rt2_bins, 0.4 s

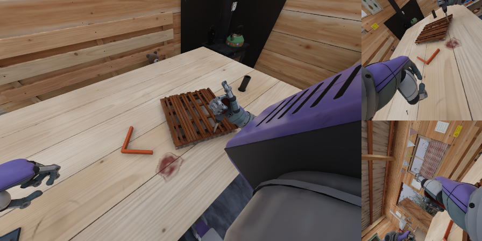R 313 -289 225, 16 93 32, 93 -26 28, 0, tips 67 94 79, 21 34 71, 5 35 71, -11 33 66. L 418 186 143, 0 1 -100, -47 88 0, 4, tips 18 -33 106, 18 -61 108, 6 -44 74, -10 -40 66. Base. Head -38 51. Camera 162 -46 491, 49 -39 -78, -62 -79 0

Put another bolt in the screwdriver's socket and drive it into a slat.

0 128 128 128 128 128 128 255 128 128 128 128 128 128 128 128 128 128 128 128 128 128 128 128 128 128 243 128 128 128 128 128 128 128 128 128 128 128 128 128 128 128 128 128
